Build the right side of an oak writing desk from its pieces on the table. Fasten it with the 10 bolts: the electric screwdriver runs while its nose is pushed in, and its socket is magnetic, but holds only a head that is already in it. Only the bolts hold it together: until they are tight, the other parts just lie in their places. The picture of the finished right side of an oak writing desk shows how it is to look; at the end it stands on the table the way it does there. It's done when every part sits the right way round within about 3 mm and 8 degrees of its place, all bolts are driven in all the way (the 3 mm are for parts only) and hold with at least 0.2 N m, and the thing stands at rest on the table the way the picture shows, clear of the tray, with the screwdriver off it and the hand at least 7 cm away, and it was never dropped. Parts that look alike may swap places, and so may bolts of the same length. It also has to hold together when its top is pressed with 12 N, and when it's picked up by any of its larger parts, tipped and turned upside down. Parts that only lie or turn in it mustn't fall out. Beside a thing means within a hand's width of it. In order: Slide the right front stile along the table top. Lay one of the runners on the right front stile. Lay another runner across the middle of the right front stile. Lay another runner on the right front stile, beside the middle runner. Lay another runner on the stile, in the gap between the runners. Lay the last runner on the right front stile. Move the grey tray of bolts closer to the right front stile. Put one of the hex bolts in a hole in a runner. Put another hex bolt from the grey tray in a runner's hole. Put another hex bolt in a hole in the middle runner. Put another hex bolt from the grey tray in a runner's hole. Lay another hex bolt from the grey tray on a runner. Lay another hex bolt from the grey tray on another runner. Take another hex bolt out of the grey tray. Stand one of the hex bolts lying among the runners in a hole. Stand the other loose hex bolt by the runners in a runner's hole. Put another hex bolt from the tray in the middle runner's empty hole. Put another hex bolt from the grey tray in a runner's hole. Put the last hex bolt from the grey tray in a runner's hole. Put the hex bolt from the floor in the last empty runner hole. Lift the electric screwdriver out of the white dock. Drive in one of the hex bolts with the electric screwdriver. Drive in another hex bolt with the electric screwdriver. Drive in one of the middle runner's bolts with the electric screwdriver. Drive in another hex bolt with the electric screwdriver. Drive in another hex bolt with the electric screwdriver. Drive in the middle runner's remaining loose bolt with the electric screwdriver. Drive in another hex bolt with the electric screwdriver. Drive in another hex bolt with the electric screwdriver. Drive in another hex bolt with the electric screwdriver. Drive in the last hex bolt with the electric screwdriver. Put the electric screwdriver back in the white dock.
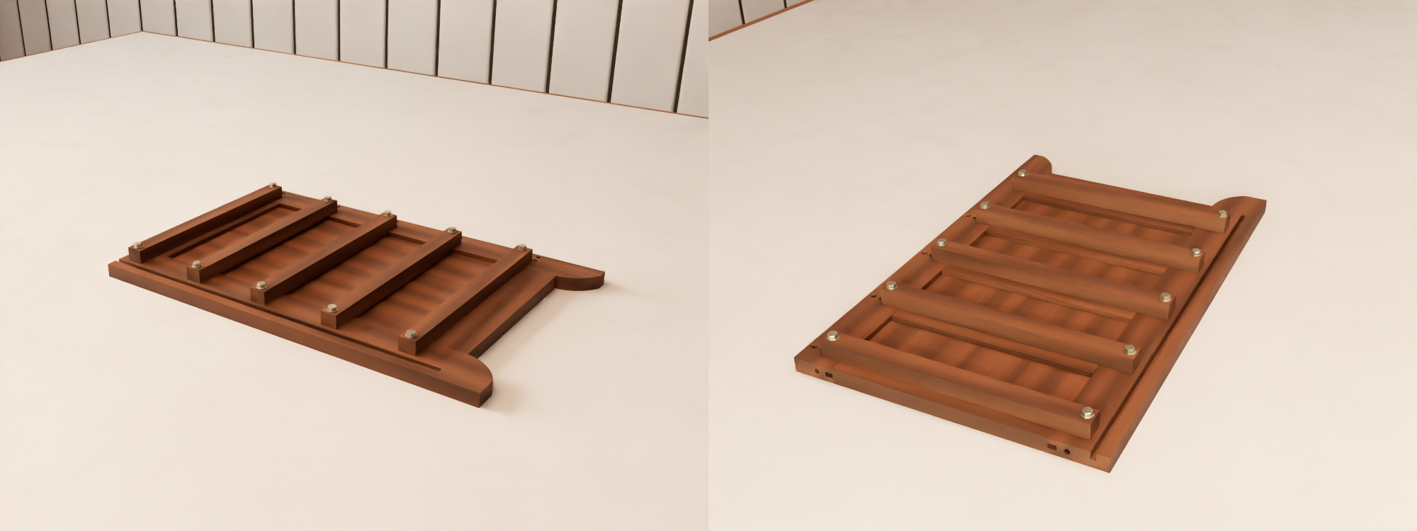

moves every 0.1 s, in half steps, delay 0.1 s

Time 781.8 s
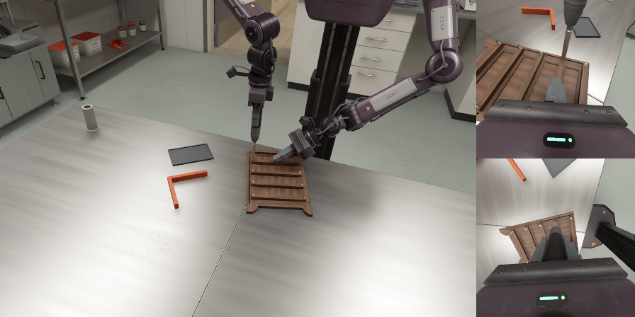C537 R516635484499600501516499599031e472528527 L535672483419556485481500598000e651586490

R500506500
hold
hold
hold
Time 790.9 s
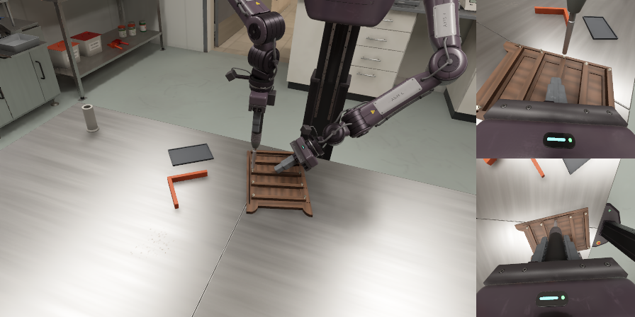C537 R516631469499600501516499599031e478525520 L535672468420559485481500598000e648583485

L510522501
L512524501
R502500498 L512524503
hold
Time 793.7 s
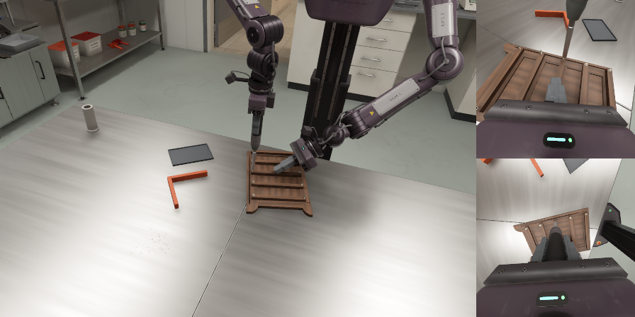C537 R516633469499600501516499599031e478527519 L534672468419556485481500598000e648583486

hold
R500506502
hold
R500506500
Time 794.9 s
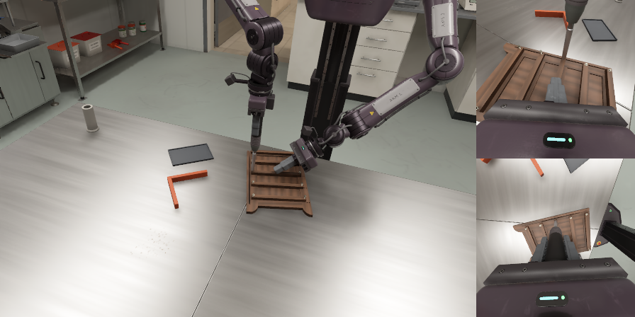C537 R515634469499600501516499599031e478527519 L535672468419556485481500598000e648583486

hold
R502506502
hold
hold
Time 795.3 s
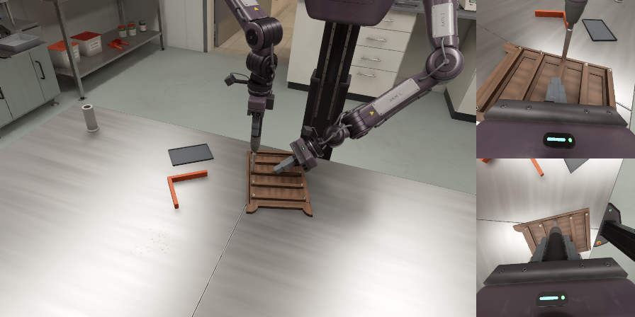C537 R515634469499600501516499599031e478527519 L535672468419556485481500598000e648583486

hold
R500506502
hold
R500506502
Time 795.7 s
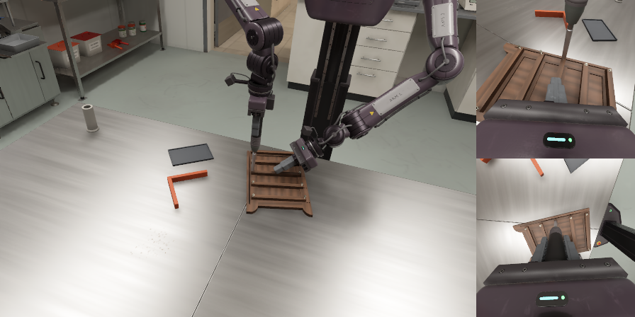C537 R516635469499600501516499599031e478527519 L535672468419556485481500598000e648583486

hold
R500506502
R500508502
hold
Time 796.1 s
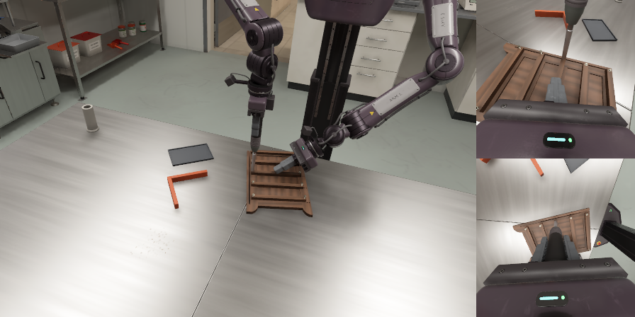C537 R516635469499600501516499599031e478527519 L535672468419556485481500598000e648583486

hold
hold
hold
hold
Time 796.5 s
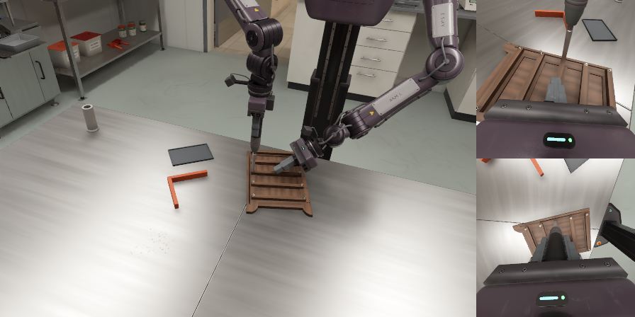C537 R516635469499600501516499599031e478528519 L535672468419556485481500598000e648583486

hold
R500506502
hold
R500506502
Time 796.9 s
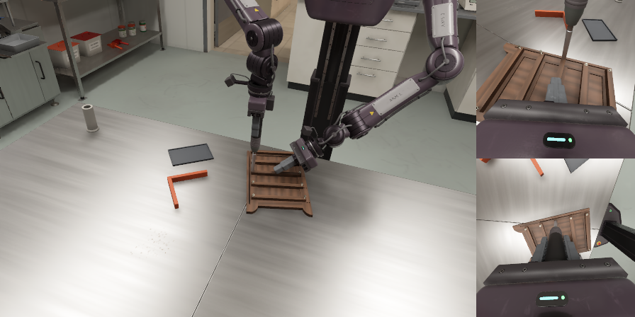C537 R516635469499600501516499599031e478528519 L535672468419556485481500598000e648583486

R500508502
hold
hold
hold
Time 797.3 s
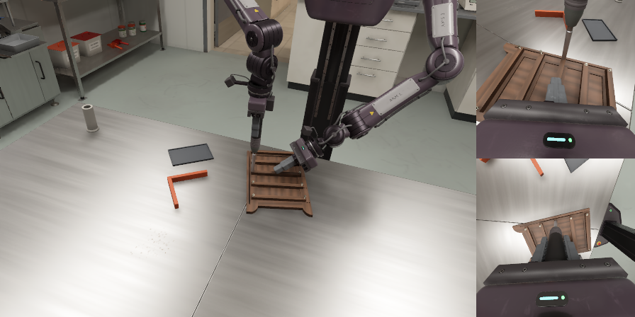C537 R516635469499600501516499599031e478528519 L535672468419556485481500598000e648583486

hold
R502506502
hold
R500506504
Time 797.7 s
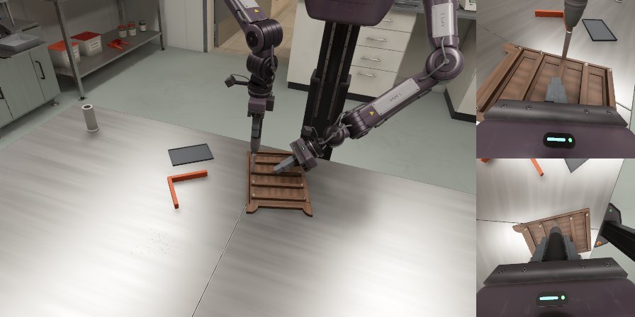C537 R516635469499600501516499599031e478528519 L535672468419556485481500598000e648583486

R500506504
hold
hold
R500508502
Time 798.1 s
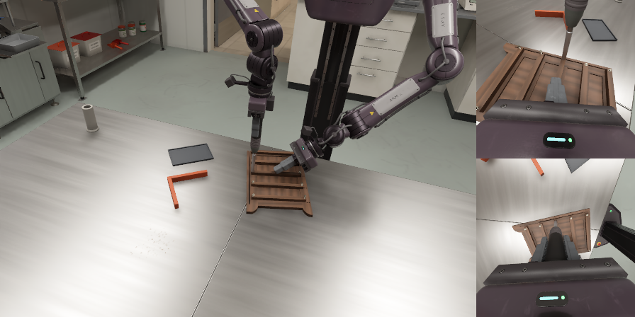C537 R516636469499600501515500599031e478528519 L535672468419556485481500598000e648583486

hold
hold
hold
R500508502
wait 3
R502508502
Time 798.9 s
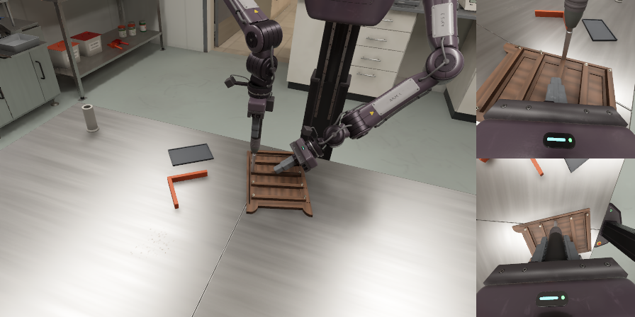C537 R515636469499600501516499599031e478528519 L535672468419556485481500598000e648583486

hold
R500508502
hold
hold
hold
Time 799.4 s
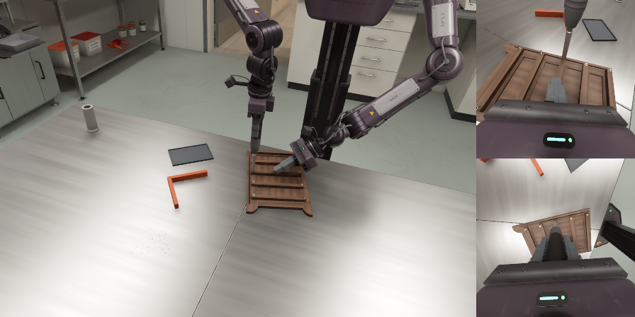C537 R516636469499600501516499599031e478528519 L535672468419556485481500598000e648583486

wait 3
R500506502
R500502502
R502496502
R502490502
R500486502
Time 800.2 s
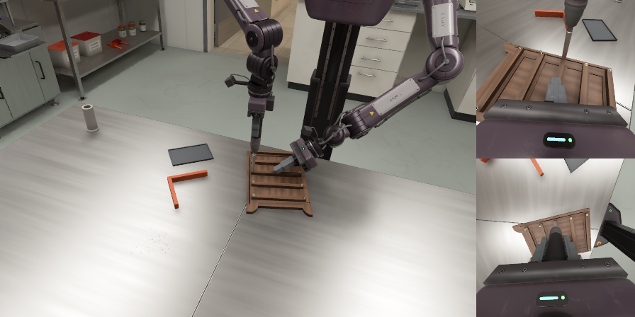C537 R516635469499600501516499599031e478528519 L535672468419556485481500598000e648583486

R500478502
R502478502
R502482502 L509522505
R500486502 L507514505
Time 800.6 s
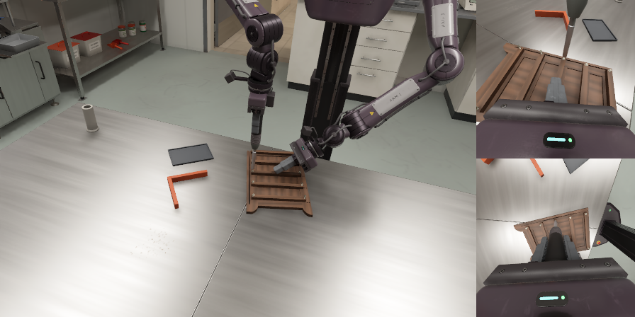C537 R516632469499600501516499599031e477526520 L534672468419556485481500598000e648583486

R500488500 L505504505
R501492494 L502494498
R499494488 L501482490
R498494469e519494478 L500478466
